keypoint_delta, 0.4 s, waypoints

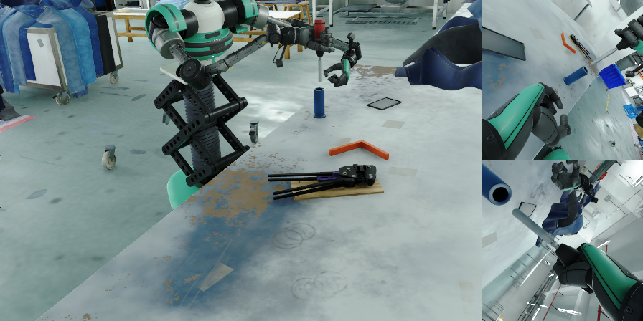R 296 442 1801, 83 10 -55, 53 18 83, 0, tips 36 65 101, 19 34 73, 6 33 73, -9 28 69, -21 27 68. L 293 637 2046, -94 22 -26, -33 -33 89, 5, tips 18 -33 106, 18 -62 108, 7 -43 74, -10 -40 66, -21 -39 59. Base. Camera 720, -4 43 90, 100 9 0

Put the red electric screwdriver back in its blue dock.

R498510500501501502501501503t497505497i503511480m499510483r498514486l499513478 L500500500501501496498498504t500500500i500500500m500499499r500499499l500499500 B500500500
